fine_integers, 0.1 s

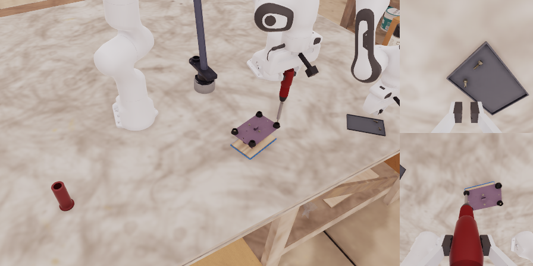R 434 74 1068, 0 0 -100, 0 -100 0, 37. L 556 506 820, 0 0 -100, 2 -100 0, 11. Camera 1107 -635 1705, -63 34 -70, 48 88 0
43378,7430,106825,31398,-16,64,3714,55625,50570,81986,31403,333,29,1111

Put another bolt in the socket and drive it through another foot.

43289,7478,106225,31398,-24,64,2717,55632,50561,81991,31403,331,29,1110
